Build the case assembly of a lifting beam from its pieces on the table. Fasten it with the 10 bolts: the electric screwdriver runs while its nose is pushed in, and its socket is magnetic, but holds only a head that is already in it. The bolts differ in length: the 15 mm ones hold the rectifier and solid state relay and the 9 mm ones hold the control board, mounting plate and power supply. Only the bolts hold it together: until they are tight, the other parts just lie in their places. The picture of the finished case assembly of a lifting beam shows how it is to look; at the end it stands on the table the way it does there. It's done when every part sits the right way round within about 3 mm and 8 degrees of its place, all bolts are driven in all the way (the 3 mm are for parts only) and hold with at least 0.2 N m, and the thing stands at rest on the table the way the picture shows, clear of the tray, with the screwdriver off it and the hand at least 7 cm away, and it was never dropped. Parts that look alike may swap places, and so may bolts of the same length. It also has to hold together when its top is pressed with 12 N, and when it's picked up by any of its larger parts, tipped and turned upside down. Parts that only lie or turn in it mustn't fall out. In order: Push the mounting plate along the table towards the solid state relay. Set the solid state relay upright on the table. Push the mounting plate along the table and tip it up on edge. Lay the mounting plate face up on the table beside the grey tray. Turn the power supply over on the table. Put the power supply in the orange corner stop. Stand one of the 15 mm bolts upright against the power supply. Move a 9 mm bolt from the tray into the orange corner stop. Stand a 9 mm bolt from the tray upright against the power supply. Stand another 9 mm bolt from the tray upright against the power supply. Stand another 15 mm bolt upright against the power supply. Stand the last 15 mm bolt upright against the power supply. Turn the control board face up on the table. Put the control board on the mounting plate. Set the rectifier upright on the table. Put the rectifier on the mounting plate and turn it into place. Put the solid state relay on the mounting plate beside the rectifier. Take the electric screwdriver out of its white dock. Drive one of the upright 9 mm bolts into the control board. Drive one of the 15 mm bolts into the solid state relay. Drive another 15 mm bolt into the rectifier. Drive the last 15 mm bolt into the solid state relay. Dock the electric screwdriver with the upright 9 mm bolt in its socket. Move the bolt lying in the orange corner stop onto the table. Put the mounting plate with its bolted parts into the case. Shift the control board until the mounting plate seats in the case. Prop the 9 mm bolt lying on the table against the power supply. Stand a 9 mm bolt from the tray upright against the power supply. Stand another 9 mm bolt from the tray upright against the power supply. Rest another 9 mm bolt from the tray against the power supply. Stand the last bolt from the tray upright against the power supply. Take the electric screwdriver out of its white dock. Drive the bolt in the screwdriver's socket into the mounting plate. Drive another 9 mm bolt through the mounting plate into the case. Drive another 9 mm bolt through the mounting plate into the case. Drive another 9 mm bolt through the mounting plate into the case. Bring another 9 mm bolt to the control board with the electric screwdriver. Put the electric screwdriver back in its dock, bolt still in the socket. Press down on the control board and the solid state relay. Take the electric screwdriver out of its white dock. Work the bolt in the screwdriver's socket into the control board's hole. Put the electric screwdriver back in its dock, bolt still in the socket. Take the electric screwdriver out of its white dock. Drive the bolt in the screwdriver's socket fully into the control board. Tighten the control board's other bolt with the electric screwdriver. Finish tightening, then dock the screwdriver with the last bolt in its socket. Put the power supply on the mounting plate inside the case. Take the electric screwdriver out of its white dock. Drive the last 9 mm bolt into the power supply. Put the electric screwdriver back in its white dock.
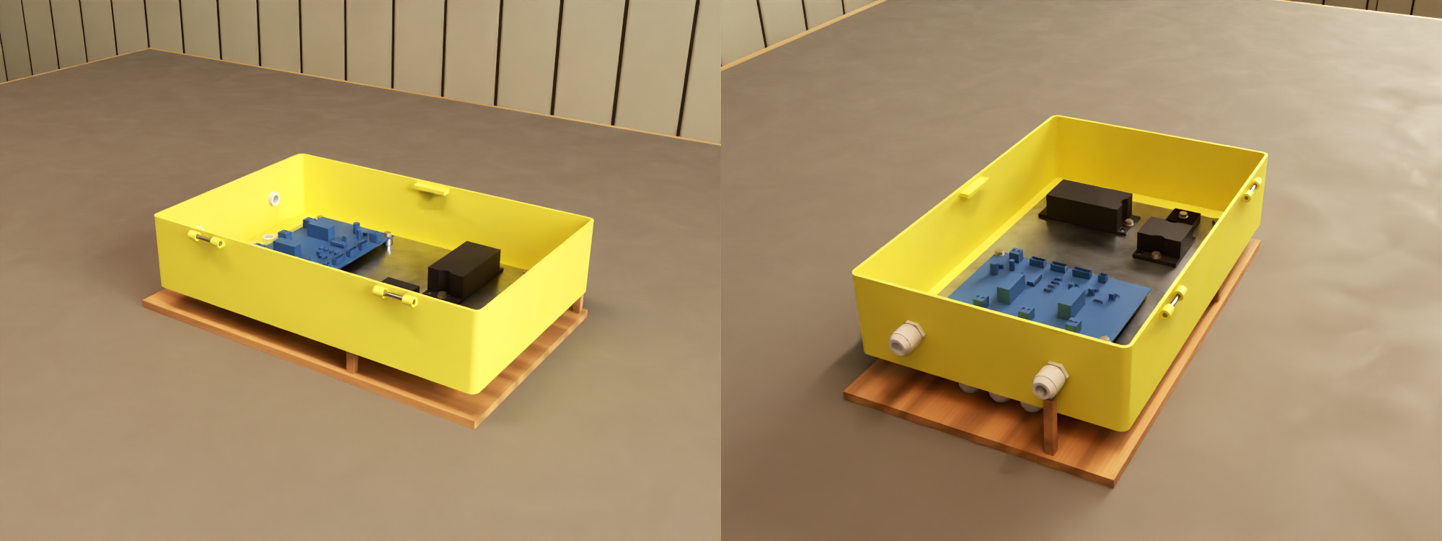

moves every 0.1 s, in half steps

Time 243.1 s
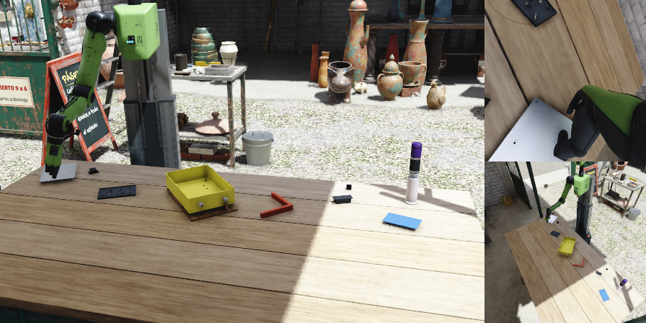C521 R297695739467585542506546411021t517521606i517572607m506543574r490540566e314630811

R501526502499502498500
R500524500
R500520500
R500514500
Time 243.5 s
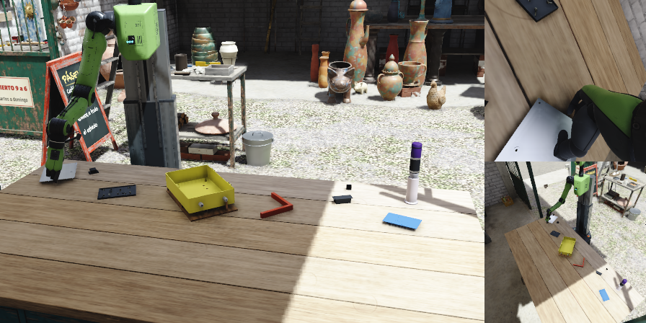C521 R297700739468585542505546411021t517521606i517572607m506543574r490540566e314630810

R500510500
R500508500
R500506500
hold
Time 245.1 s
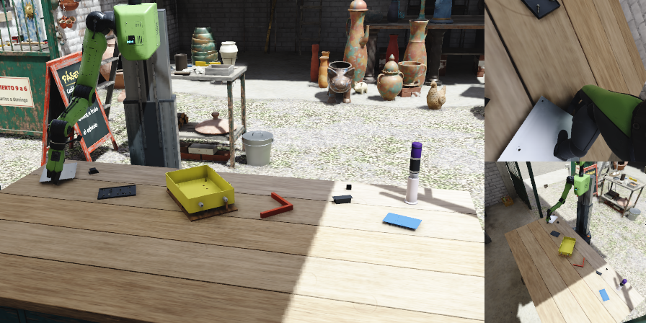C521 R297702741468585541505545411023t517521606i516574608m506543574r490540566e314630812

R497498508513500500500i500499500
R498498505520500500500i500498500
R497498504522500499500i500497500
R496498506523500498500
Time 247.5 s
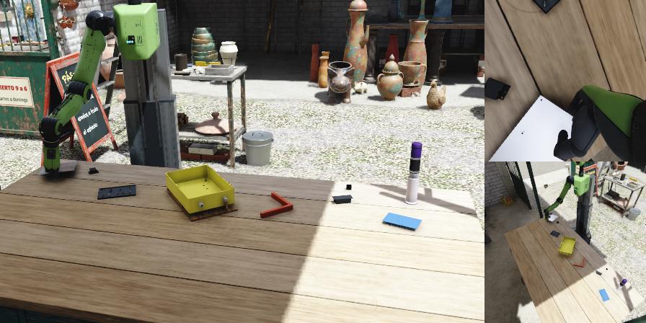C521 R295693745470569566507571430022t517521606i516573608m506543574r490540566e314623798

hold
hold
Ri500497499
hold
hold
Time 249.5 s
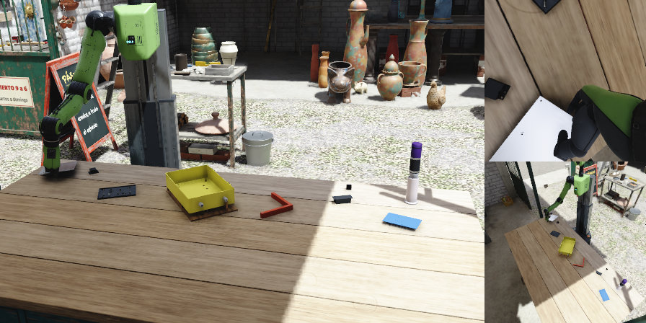C521 R295693745470569565507570429022t517521606i517572608m506543574r490540566e314623799

R499494503488498503500
R500490504485498505500
R502488508483498506500
R501482511485500505500
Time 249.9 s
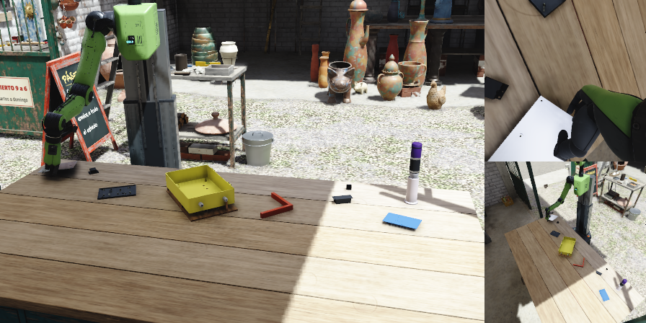C521 R295691745467575557506562422022t517521606i517572608m506543574r490540566e313627806

R501472515489500505500
R498464519492498506500
R496460520494498505500
R495458522495498504500
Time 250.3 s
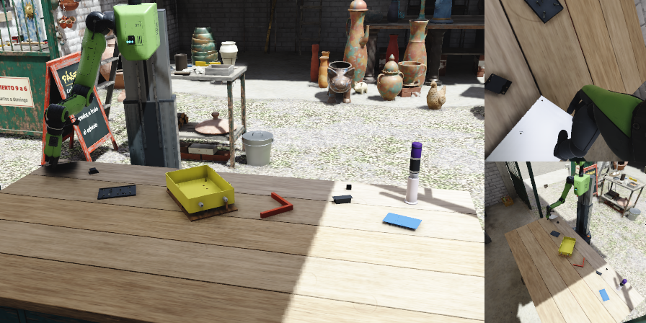C521 R294684748464577552504557418022t517521606i517573607m506543574r490540566e311630814

R497456526496500506500
R494456529494500507500
R492456530494500507500
R492458535494498507500
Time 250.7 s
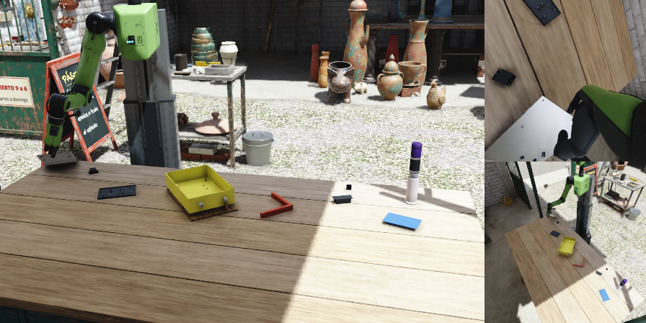C521 R293674754460578548502553415022t517521606i517572607m506543574r490540566e308632821

R493458537494498507500
R492460539493500508500
R492464539488502508500
R491466542486502509500i500498500
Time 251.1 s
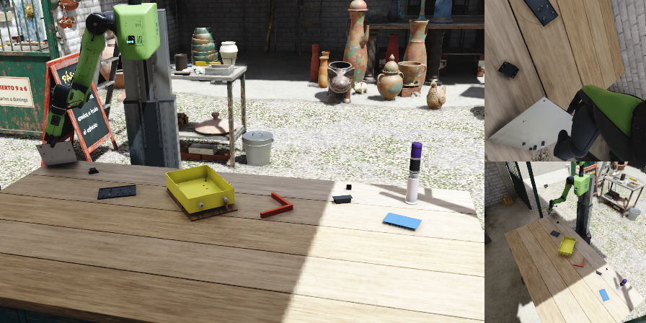C521 R291667761455579542500547412021t517521606i517572607m506543574r490540566e303632830

R490468545486500509500
R491470546485500510500
R490470549484500508500i500499500
R488472550482500509500
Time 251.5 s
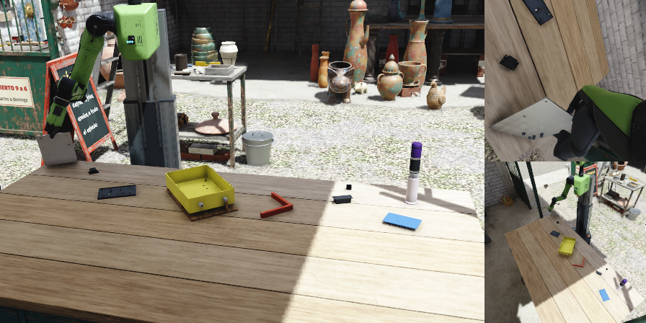C521 R289660771451580533497536407021t517521606i517571607m506543574r490540566e295630843

R486478551481500507500
R487484548483500506500
R488488545485498505500i500500501
R488492539486498502500
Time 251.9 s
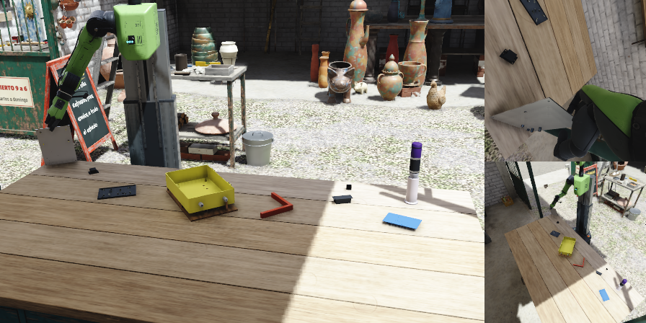C521 R286657780447582522497524403021t517521606i517572608m506543574r490540566e284622857

R488494535487498502500
R487496533488498499500
R490498529490496498500
R490498527492496497500i500500499
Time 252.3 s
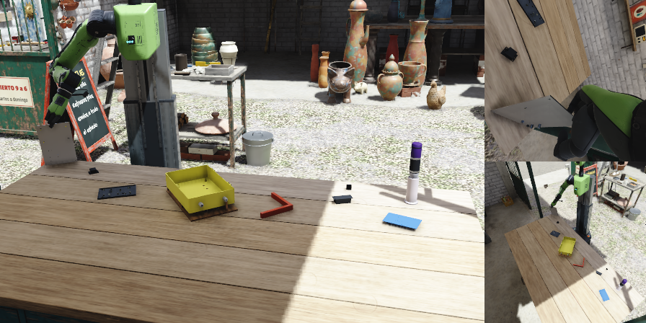C521 R283656786448584514499516401021t517521606i517572608m506543574r490540566e272609866

R492498521494496496500
R495500518i500501499
R499500512498498496500
R500500509
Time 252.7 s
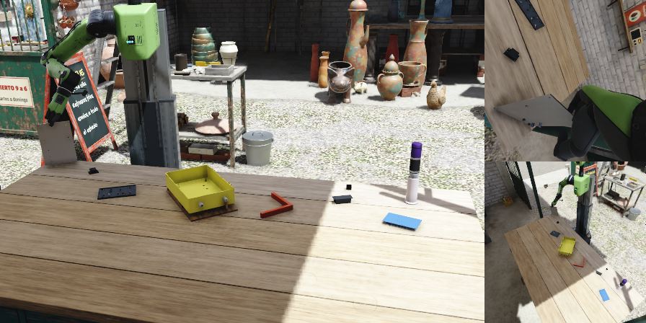C521 R282656789449586511501514401022t517521606i517573607m506543574r490540566e264598867

R500500509499498498500
R501500506499498498500
hold
hold
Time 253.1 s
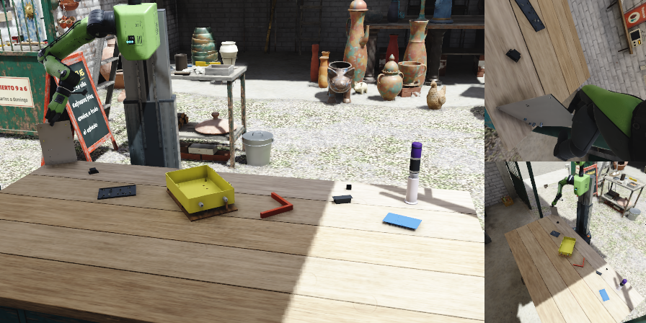C521 R282656790450586511502514401022t517521606i517573607m506543574r490540566e262594866

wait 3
Rt500503500i500497500
R498500505t500505500i500495500
R495502509
R495502509500500500500i500495500
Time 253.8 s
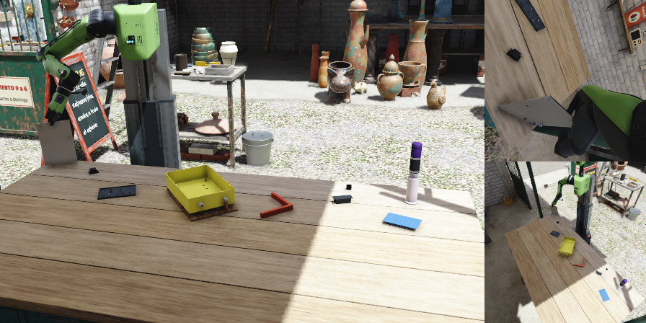C521 R282656791450586511502514401017t517525606i517569607m506543574r490540566e260591866

Ri500495500
R501500502500500500500t500501500
Rt500502500i500497500
Rt501503500
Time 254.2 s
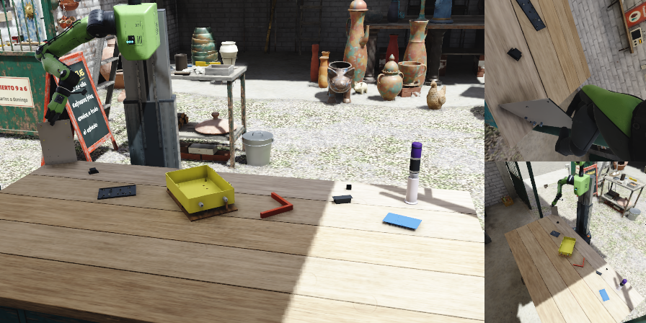C521 R282657791451586511502514401011t517528606i518564608m506543574r490540566e259590865

Rt501500500
Rt501506498i501493498m500500498r500500498
Rt501511495i502488494m500500497r500500497
R501500502t501517492i503484491m500500497r500500497
R501500506t502518491i503485491m500500497r500500497
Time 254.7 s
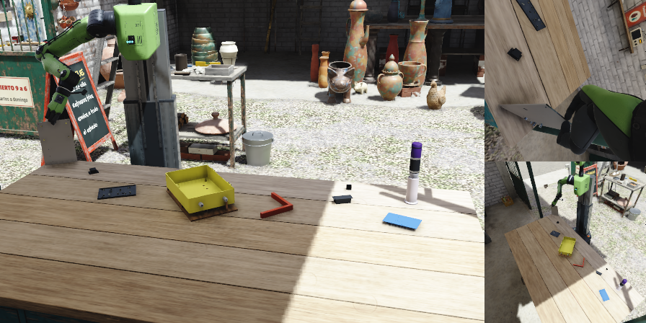C521 R282657792451586511502514401000t518537603i520554603m506543571r490540564e259590865

R501500511502500499500t501512495i501490496m500500497r500500497
R501500515t501507497i500493498
R501502515502500499500t500502499i500497499m500500501r500500501
R500504513502500499500t500501499i500498498m500500502r500500502
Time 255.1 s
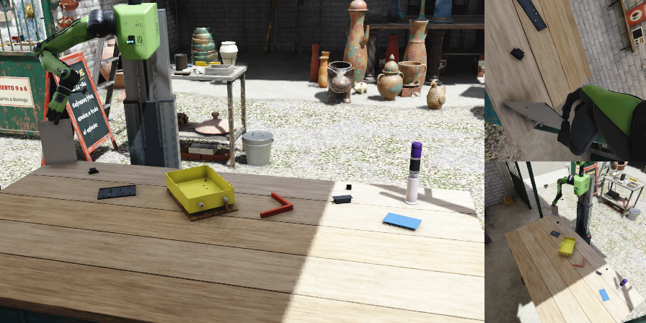C521 R282656794451587512503515401000t519538604i523553604m507543569r490540561e257586864

R500508509502500499500t500501499i499500498
R501510506t501503499i500497499
R501510502t501502499i500499500
R500510500500500500500t500497499i500504500
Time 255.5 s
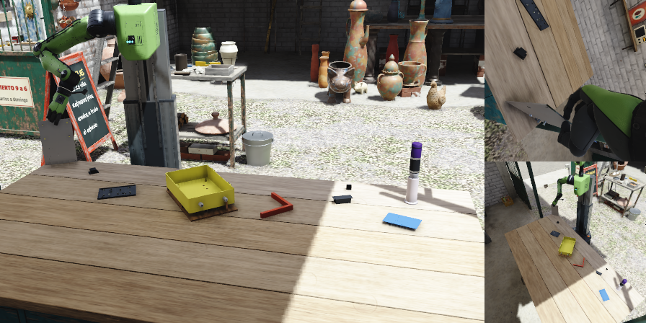C521 R282658795452587513503516401000t518537604i522553603m506543570r490540563e258587865

Rt499489501i499516502m500500502r500500501
Rt498485501i496520503m500500503r500500502
Rt499489503i497513504r500500502
Rt499493501i497504502m500500502r500500502
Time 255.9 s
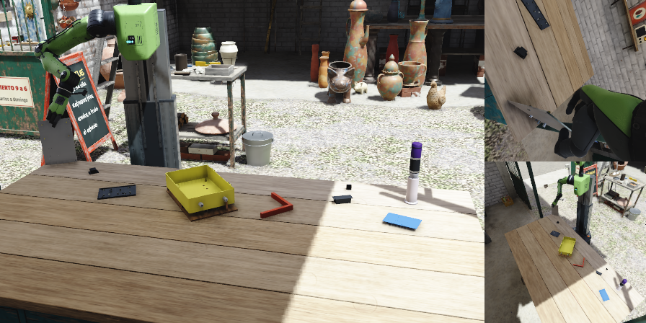C521 R282659795452587513503517401019t517523606i519571606m506543573r490540565e258588866

Rt500496501
R502500499t500499500
Rt501500503i499502505m500500503
Rt503494511i500512514m499503518
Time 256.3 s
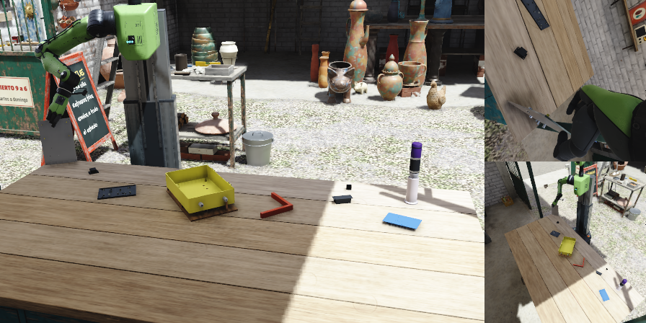C521 R282659795452587513503517401022t517520607i517571609m506543575r490540566e259588866

Rt499483516i502525517m498518538
Rt497473513i503530510m499551545
Rt498476506i505518503m501554532
Rt499487500i505506500m502539511
